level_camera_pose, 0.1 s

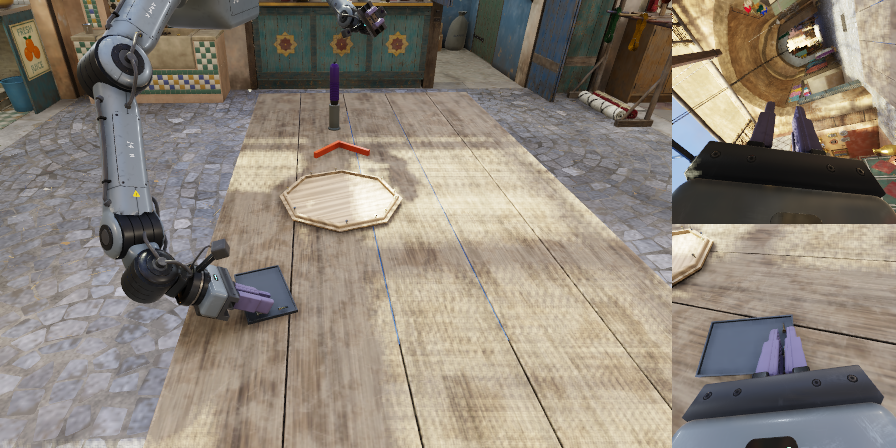R -130 562 610, 77 56 32, 42 -5 -91, 10. L 118 184 1423, 4 -21 -98, 60 79 -14, 27. Base. Camera 595, 0 54 84, 100 -1 0
R467640402577556532542495409010 L530546606504479402560579486027 B500500500

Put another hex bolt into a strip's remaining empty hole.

R468640403576556532543493410010
